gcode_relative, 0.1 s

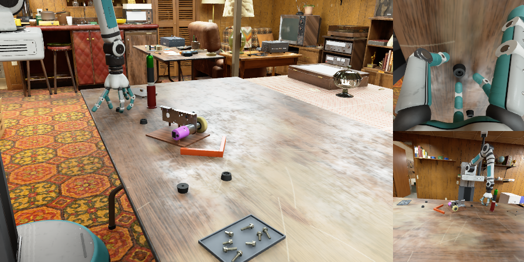R 429 192 18, 0 0 -100, 64 -77 0, 67, tips 0 -42 146, 111 -36 131, 24 33 147, -24 33 147, -111 -36 131. Base. Camera 178 -1259 437, 37 86 -35, 92 -39 0

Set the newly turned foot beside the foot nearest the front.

G91 G1 X0.4 Y0.2 Z-0.3 A0.0 B0.0 C0.0 S48.8
M100 (thumb) 0.0 2.8 0.0
M100 (middle) -1.6 -2.5 0.0
